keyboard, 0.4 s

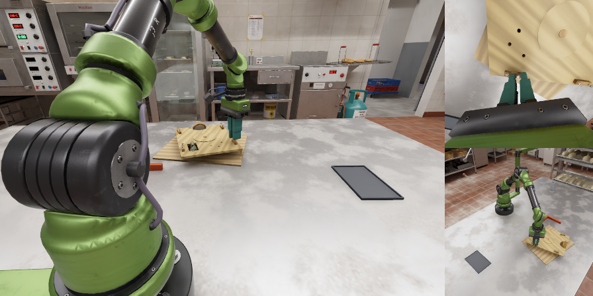R 39 256 646, 1 100 0, -56 1 83, 11. Camera 314, -1 43 90, 100 1 0

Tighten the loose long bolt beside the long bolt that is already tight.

> a3 f1 w2 q33
